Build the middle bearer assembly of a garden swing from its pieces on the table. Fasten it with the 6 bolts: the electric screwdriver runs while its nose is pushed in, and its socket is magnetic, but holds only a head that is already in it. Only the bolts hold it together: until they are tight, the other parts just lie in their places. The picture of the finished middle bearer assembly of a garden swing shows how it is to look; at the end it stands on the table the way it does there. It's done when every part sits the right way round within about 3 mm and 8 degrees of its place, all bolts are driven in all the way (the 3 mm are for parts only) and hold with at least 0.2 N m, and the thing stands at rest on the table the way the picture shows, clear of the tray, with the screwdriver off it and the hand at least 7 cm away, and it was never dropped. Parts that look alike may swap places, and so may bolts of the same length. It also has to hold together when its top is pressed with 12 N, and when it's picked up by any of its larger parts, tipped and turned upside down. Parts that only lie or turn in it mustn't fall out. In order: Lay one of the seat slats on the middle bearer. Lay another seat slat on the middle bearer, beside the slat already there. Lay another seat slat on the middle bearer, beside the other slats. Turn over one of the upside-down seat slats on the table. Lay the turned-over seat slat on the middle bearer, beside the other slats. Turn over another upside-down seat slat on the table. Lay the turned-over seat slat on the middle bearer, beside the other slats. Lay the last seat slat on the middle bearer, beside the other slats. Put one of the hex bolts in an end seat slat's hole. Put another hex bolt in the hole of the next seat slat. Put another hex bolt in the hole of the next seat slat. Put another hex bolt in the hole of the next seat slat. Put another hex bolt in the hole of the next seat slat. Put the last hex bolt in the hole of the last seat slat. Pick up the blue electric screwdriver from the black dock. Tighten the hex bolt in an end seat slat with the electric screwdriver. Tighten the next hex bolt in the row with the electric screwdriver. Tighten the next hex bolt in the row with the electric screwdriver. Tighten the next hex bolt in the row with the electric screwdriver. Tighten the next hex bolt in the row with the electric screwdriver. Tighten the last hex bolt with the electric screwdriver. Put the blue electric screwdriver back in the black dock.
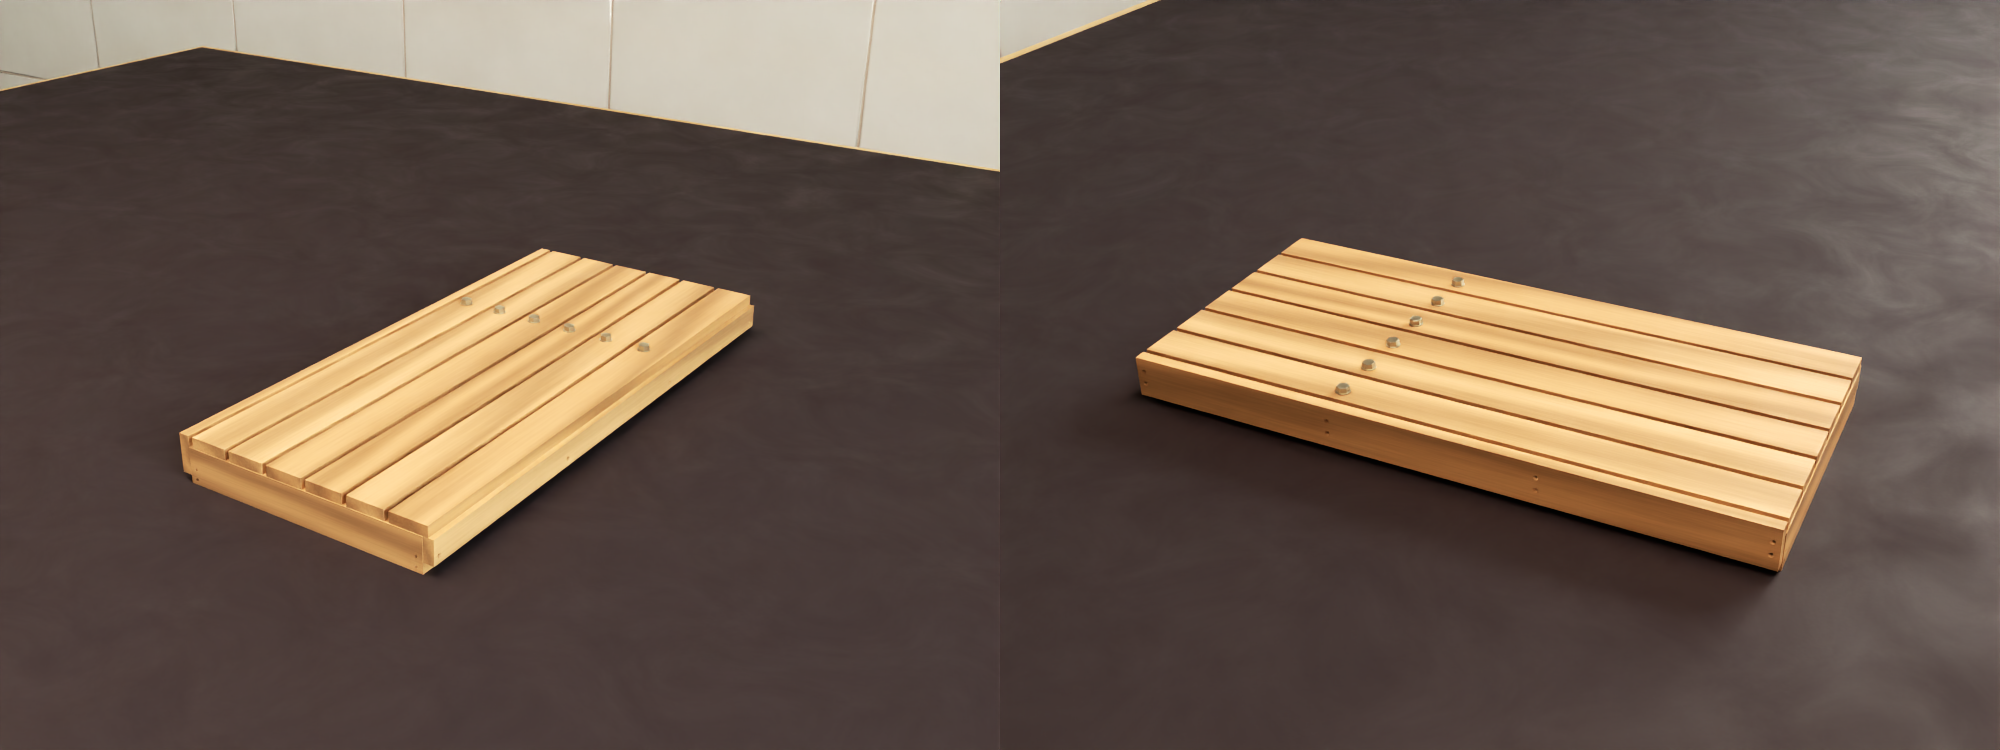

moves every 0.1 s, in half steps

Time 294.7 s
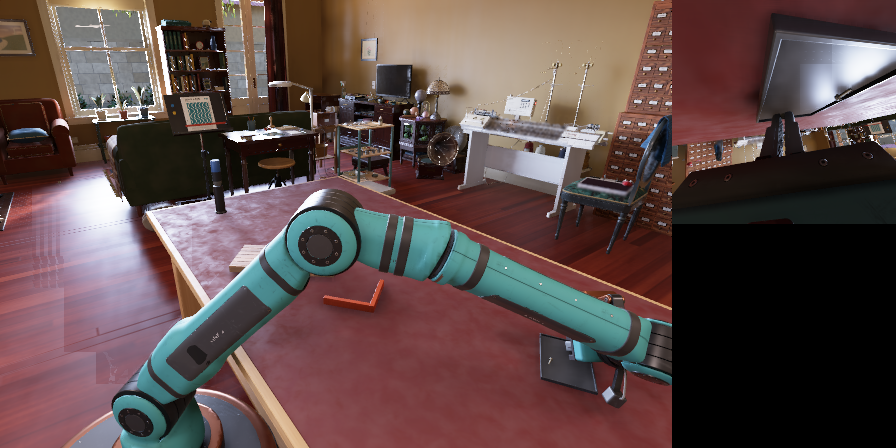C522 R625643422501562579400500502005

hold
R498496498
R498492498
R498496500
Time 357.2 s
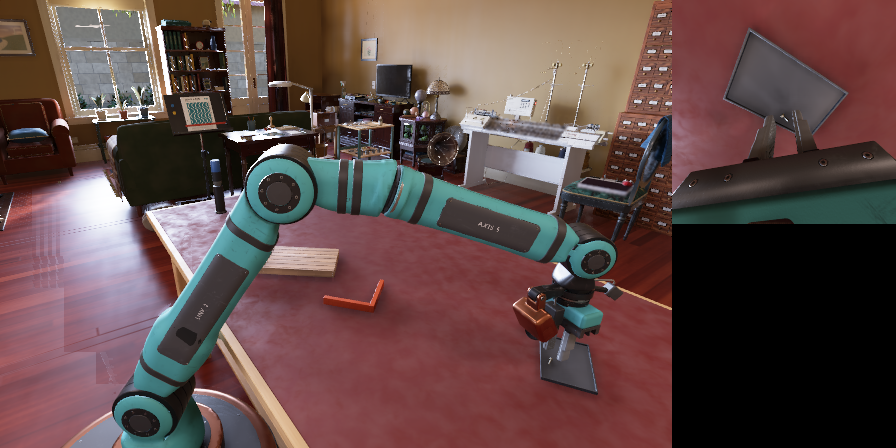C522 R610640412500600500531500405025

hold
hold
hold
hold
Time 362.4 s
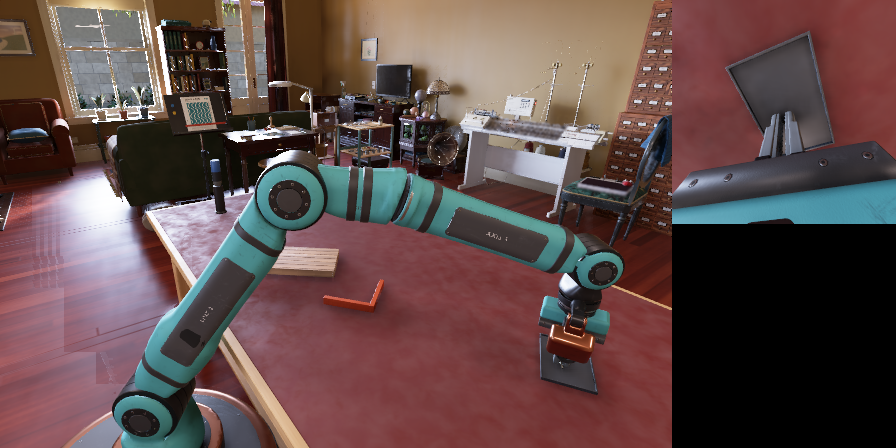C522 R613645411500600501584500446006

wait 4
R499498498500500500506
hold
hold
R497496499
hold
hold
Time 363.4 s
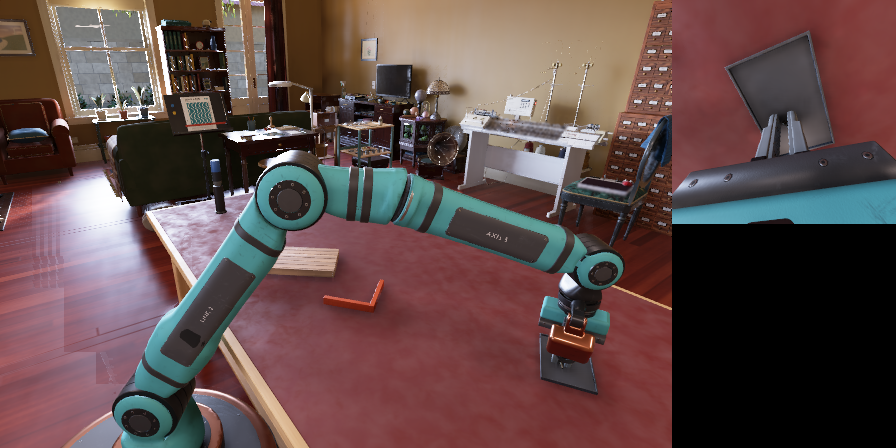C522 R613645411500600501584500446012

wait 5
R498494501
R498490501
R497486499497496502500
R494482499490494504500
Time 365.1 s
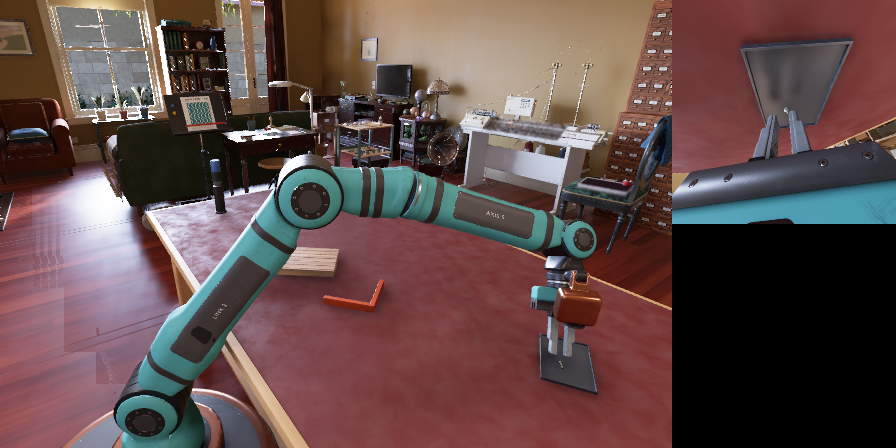C522 R612640411488585448597500477016

R499488502443468511500
R498492502451472508500
R500498502462478504500
R498502500472484501500
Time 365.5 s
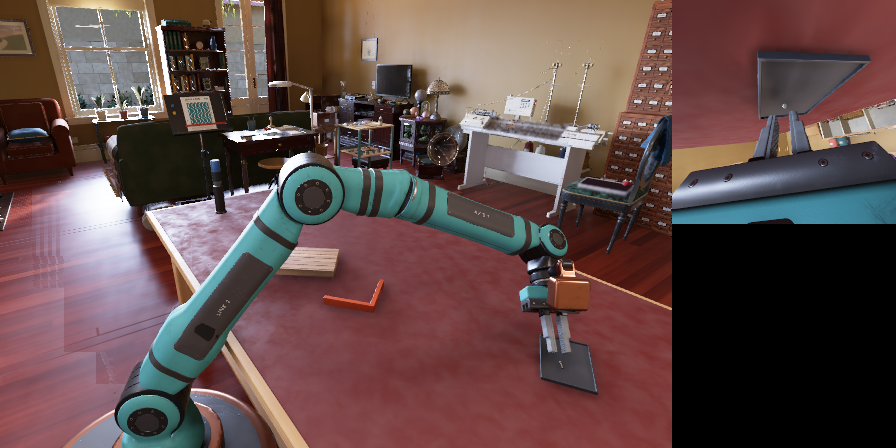C522 R612639411494568427600500492016

R498502500482490499500
R498502500
R498500498
hold
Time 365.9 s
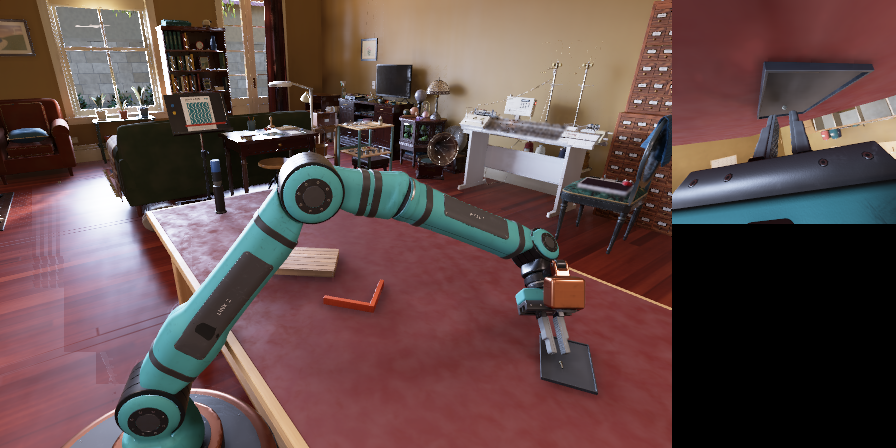C522 R612640412498562422600500497016

hold
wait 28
R498498498502502500500
R498500496504506500500
R500502492508514500497
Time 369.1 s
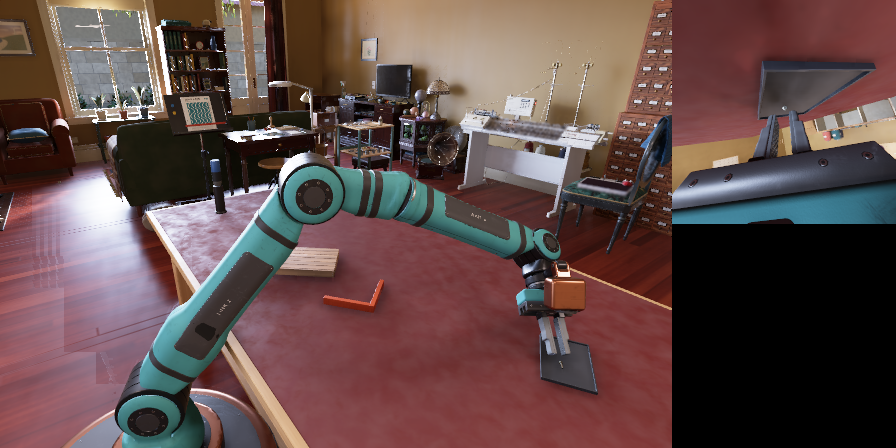C522 R612640411496563422600500495015

R502506490514520499507
R503508486516524499500
R501510486516524498500
R500508488512518498500
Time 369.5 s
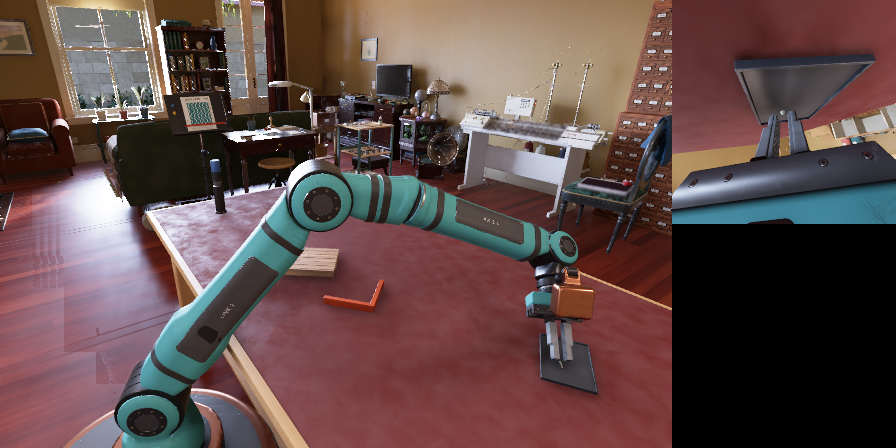C522 R612642409486570430598500481013

R499506492
R497504496504504499503
R498502498
R498500498500502500496
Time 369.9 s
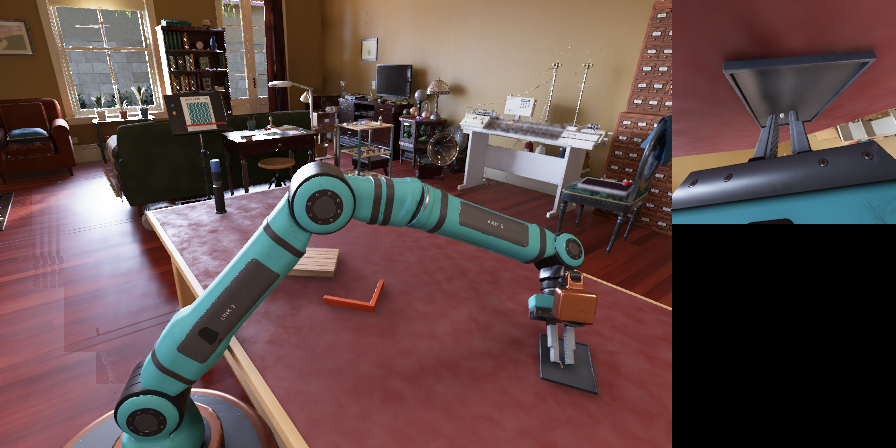C522 R613643408485571432598500478016

R498500498500500500500
R498498498500500500496
hold
R498498498500500500497
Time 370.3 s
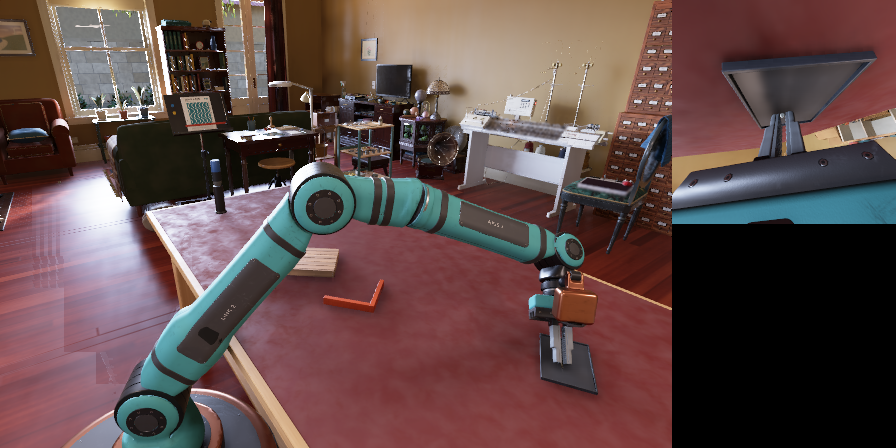C522 R613643408484571432598500478008

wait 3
R498496498
R496492499
R496484499
R496470499
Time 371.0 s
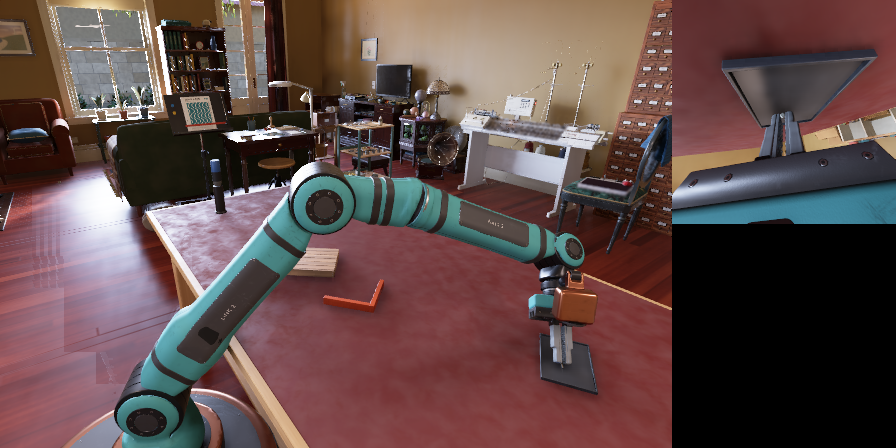C522 R612642408484571432598501478006

R498466500
R500468500
R500478500
hold
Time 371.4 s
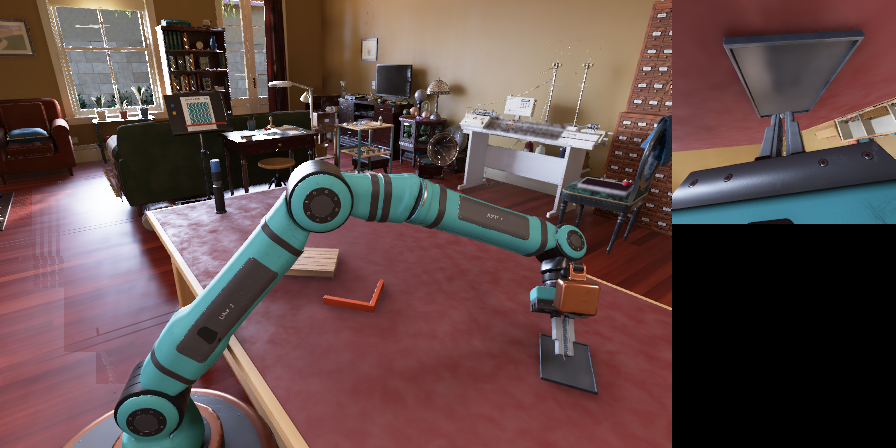C522 R612638408484571432598500478006

hold
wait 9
R494494501
R489492505502498500500
R477490516506494499500
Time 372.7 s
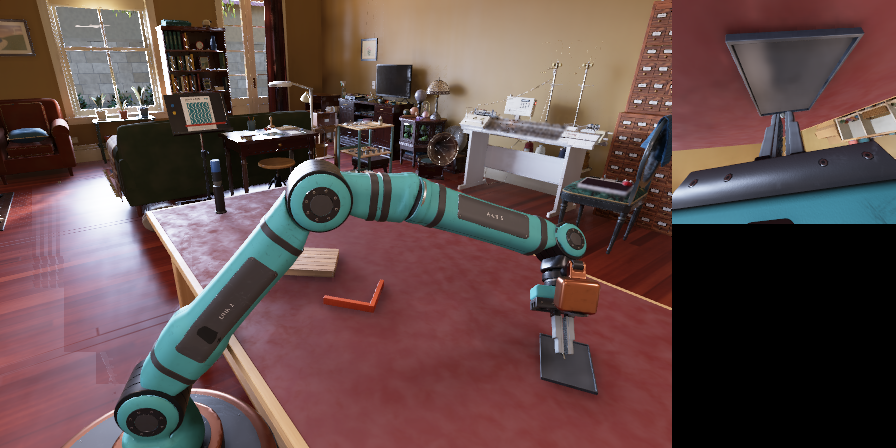C522 R612637409484571432598501478006

R461488529510488498500
R443488547516482497500
R427492563520476496500
R413492573524472496500
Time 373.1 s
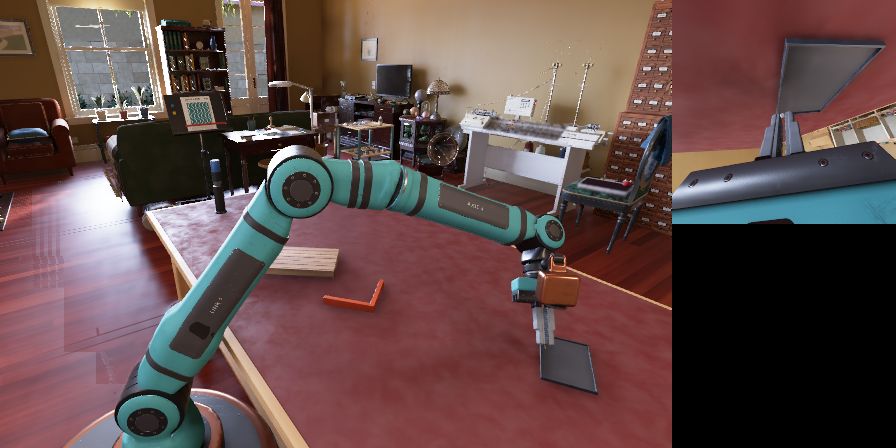C522 R605636414490575435599500486006

R405492581526470497500
R399494586526470500500
R399496587528470501500
R397496587528468502500
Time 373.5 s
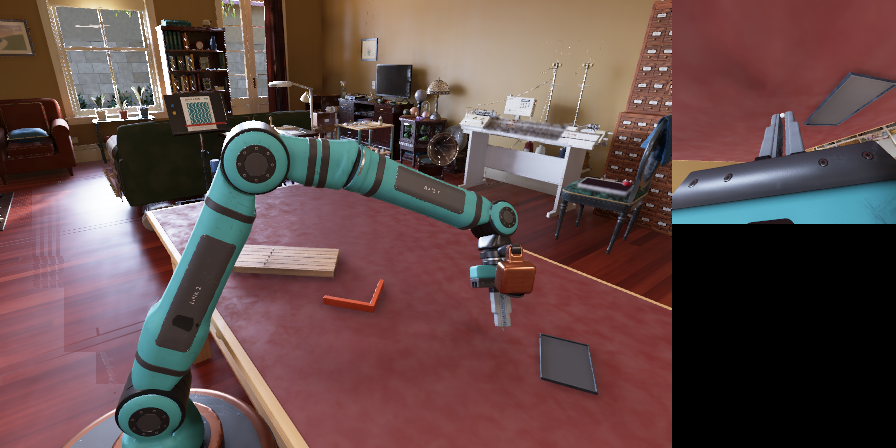C522 R587635431503585448600500506006

R397496584528468504500
R396494586528468505500
R395494587527468506500
R394494588527470508500
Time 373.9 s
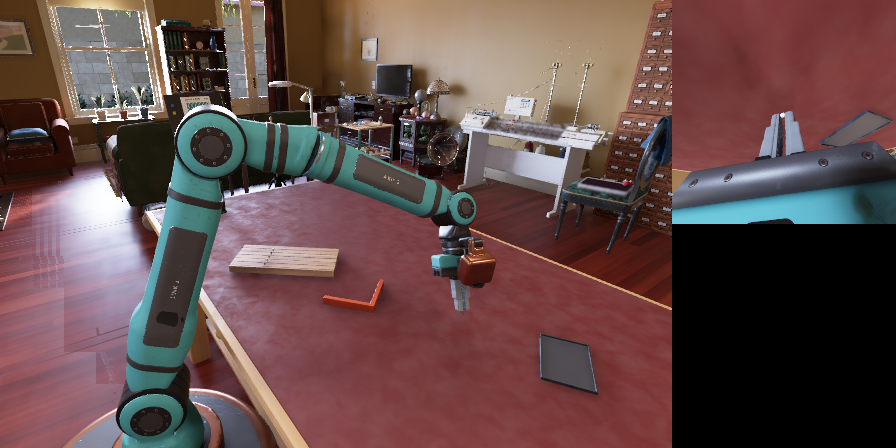C522 R570635446510592463597500525006

R393496586527470509500
R394496586526468510500
R392496587526468511500
R392494589527468513500
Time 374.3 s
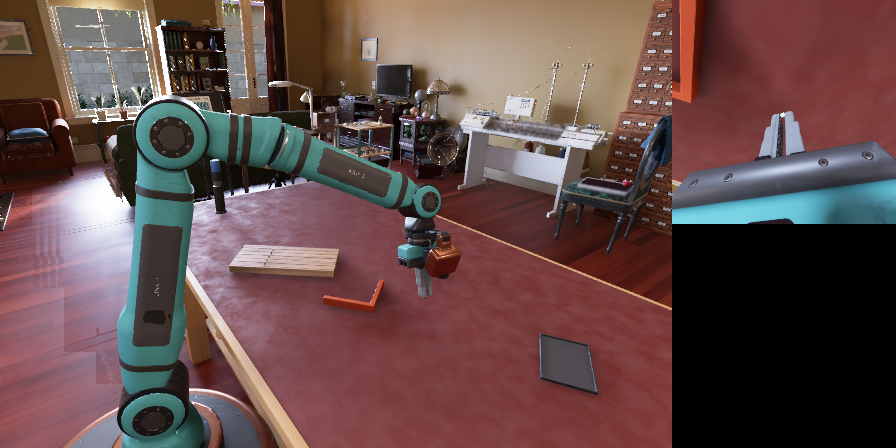C522 R551635461510597479590500543006

R392494588526468515500
R392494587526468516500
R392494587523468516500
R392490586522468517500
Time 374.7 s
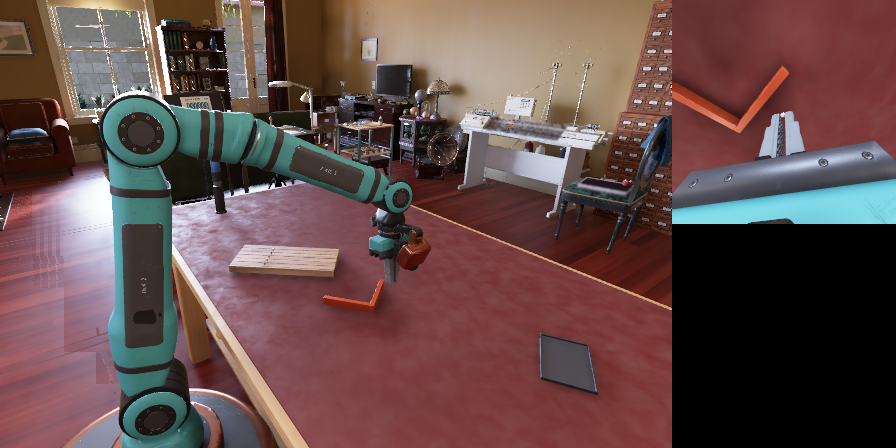C522 R535634474506600493582500558006

R389490587521468518500
R389490585520468519500
R390490584519468520500
R391490587520468523500
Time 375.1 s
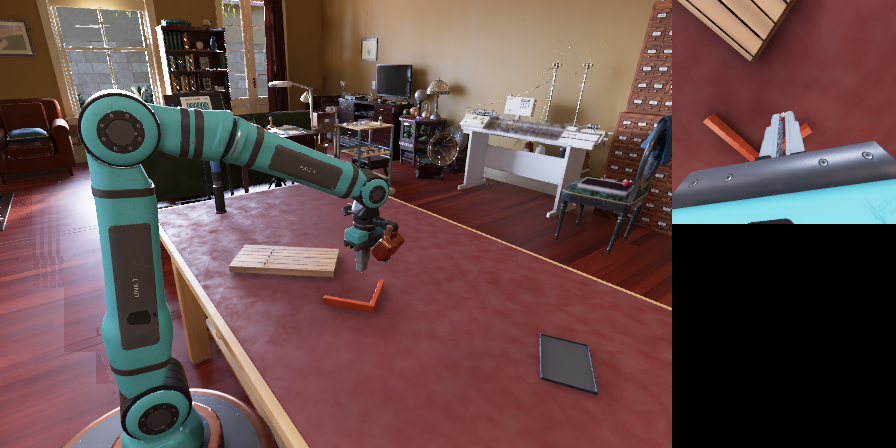C522 R516633489496600505569499572006

R390490587519468523500
R390492586518468524500
R387490582515468524500
R386490582514468524500
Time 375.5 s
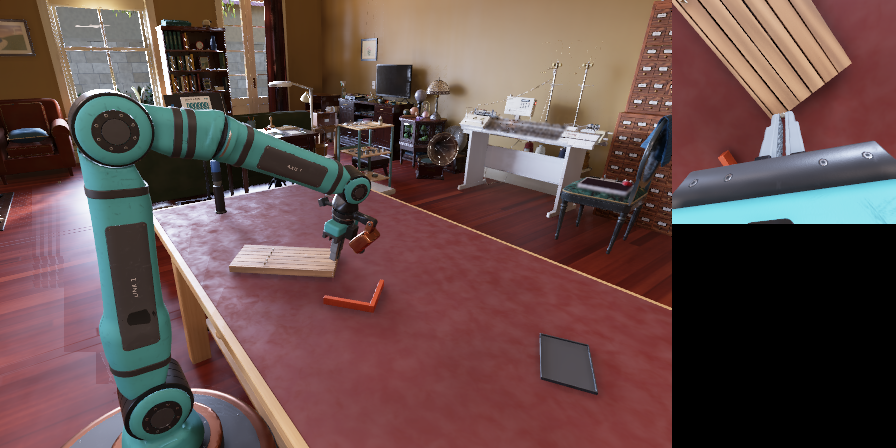C522 R495632506479597513552500585006

R386490581513468525500
R386492583513468527500
R387492579511468528500
R388492580511470526500
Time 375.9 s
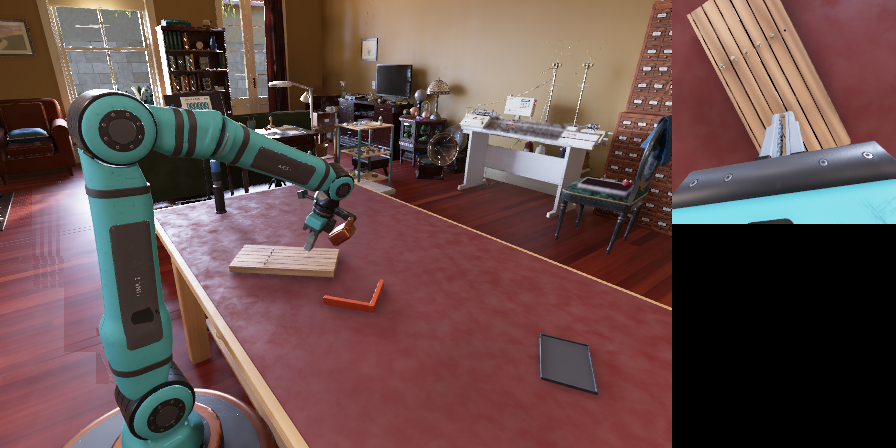C522 R475631520463592514535500594006

R390492577510470526500
R399496570506472525500
R410504559504474524500
R430510546504480518500
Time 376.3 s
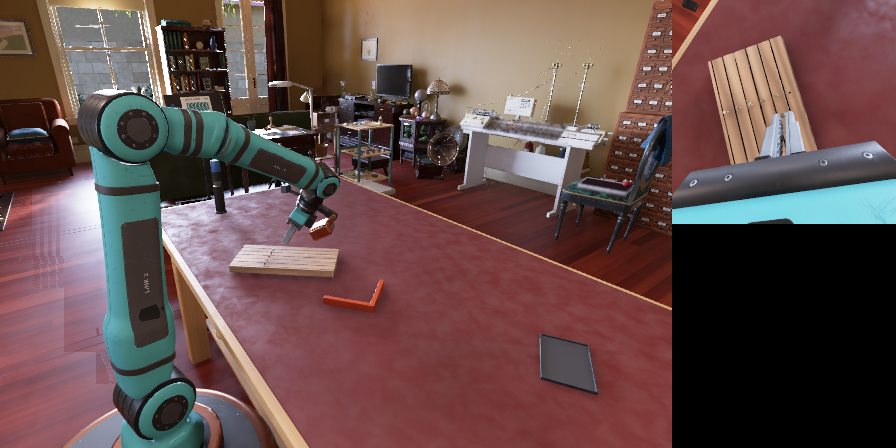C522 R459631531450586510520500598006

R449516532503486514500
R468518519501492508500
R485518508
R494514503
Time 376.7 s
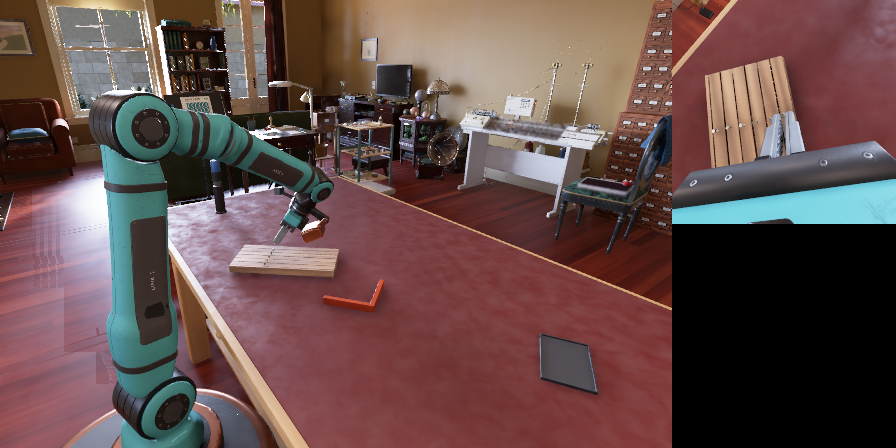C522 R451634537443582507512500599006

R498508500
R498504500
hold
hold
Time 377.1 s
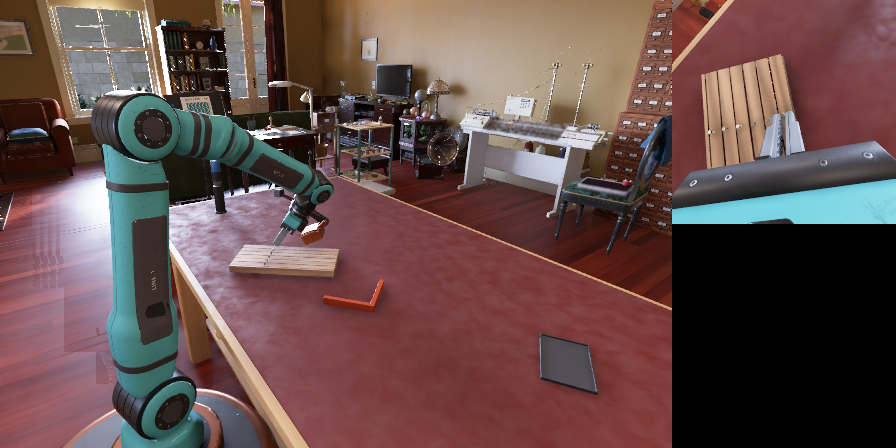C522 R450636537443582507512500599006

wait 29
R500500498
R500502498
R500504498
R500502498
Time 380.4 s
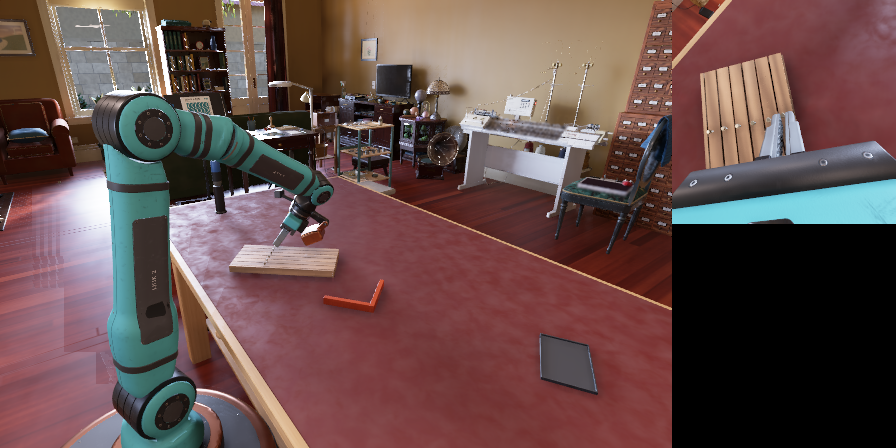C522 R450637537443582507512500599006

hold
R500498498
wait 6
R500500498
R500502500
hold
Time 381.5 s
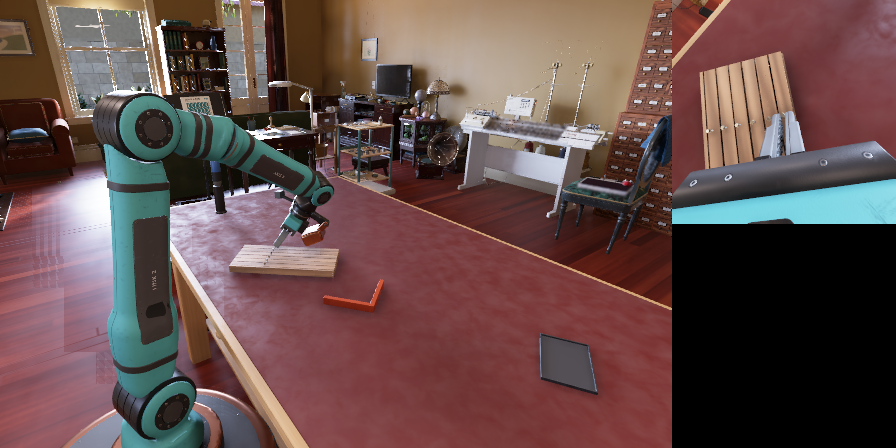C522 R451637537443582507512500599006

R498500500
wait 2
R498498498
hold
R500498498
hold
R500498500
hold
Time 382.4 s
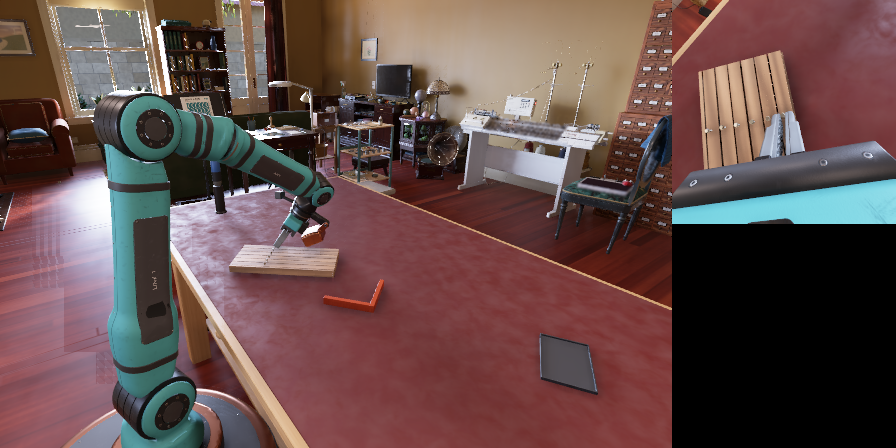C522 R451638537443582507512500599006

hold
R496498500
hold
R496498498
hold
R500500498
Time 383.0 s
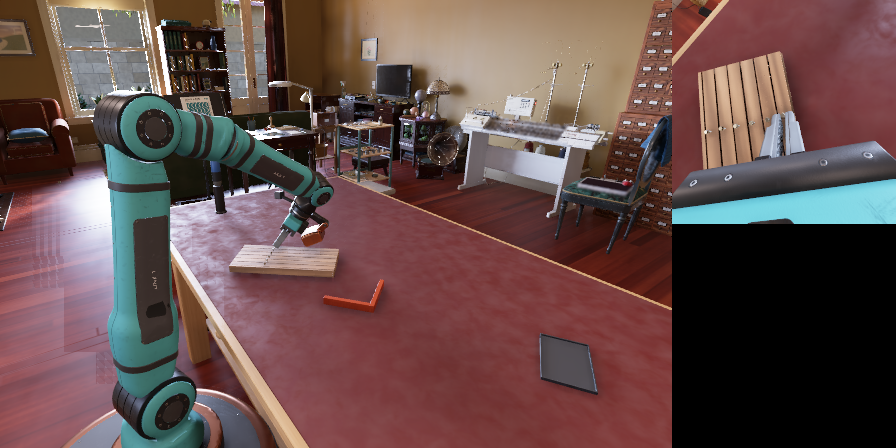C522 R450638537443582507512500599006

hold
hold
R500500498
hold
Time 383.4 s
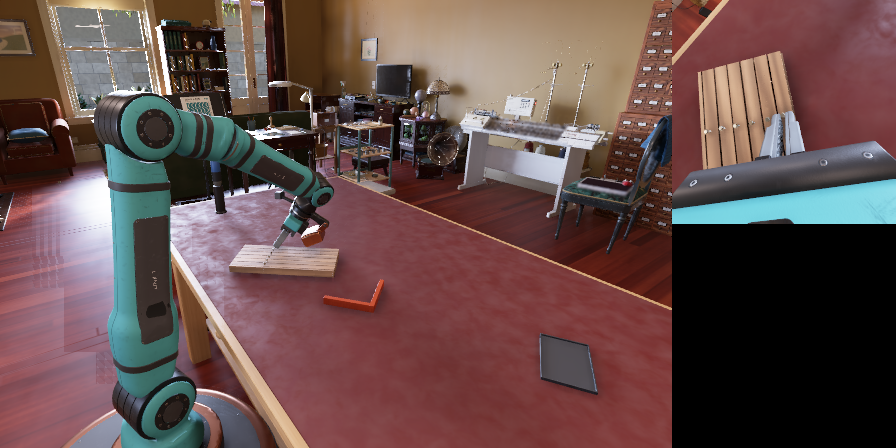C522 R451638537443582507512500599006

hold
hold
hold
hold
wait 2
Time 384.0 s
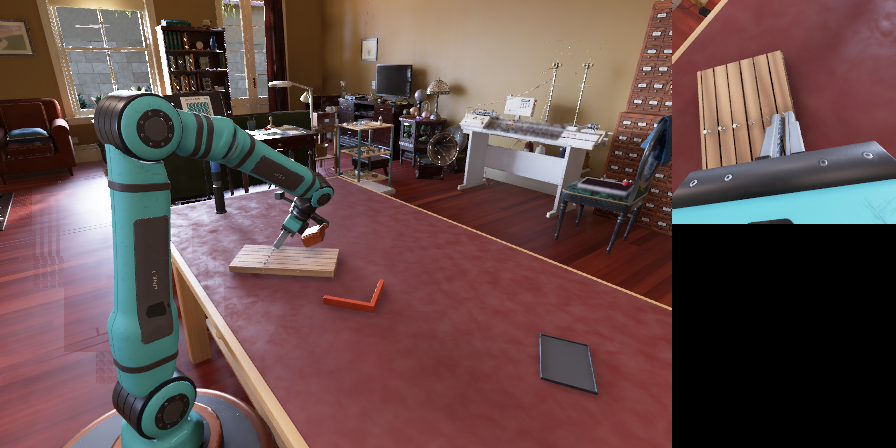C522 R451638537443582507512500599006

R500498500500500500505
hold
R498496498
R498496498
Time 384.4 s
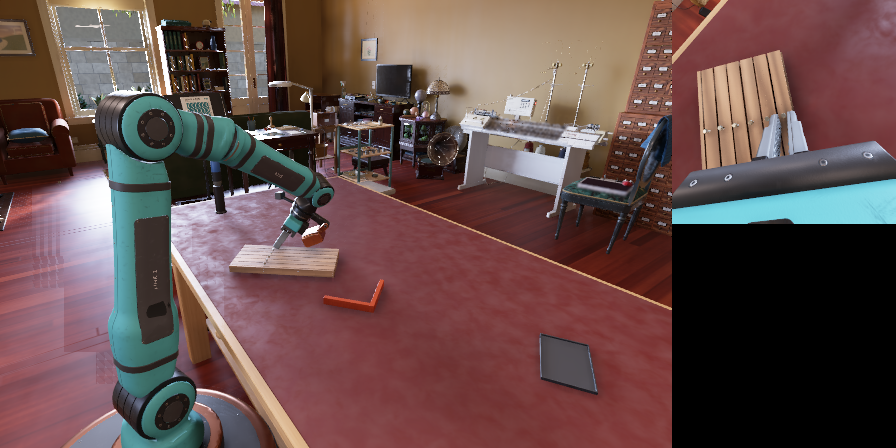C522 R451638537443582507512500599011

hold
hold
hold
hold
